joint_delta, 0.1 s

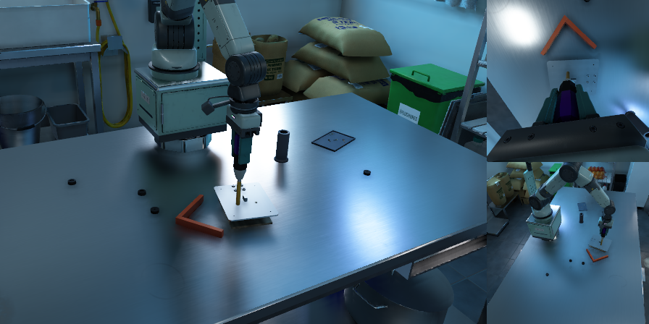R joints 17 41 18 102 -19 40 -73, 491 -62 182, 0 0 -100, -100 9 0, 32. Camera 1450 -645 749, -75 47 -46, 50 86 6

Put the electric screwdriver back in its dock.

R501500500501500497499468
